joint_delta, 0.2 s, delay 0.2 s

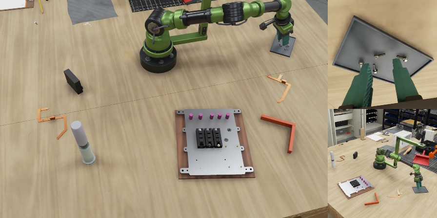R joints -53 66 61 74 -84 62 10, 45 601 39, -1 34 -94, -100 -5 -1, 33. Camera 1047 -240 1033, -59 15 -79, 24 97 0

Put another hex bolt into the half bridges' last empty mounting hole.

R501505500497502498496496
